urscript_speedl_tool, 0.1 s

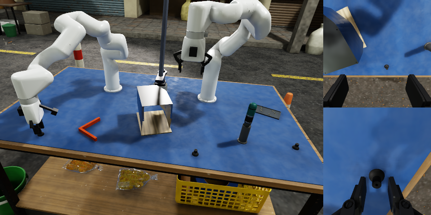R -579 656 835, 0 100 0, 20 0 -98, 36. L 149 371 927, 0 100 0, 99 0 -15, 89. Camera 705, 2 53 85, 100 -4 0

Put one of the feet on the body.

speedl(in_tool([-0.004, 0.002, 0.012, 0.00, 0.00, 0.00]), a=5) # right
rq_move(151) # right
speedl(in_tool([0.000, 0.000, 0.000, 0.00, 0.00, 0.00]), a=5) # left
rq_move(0) # left
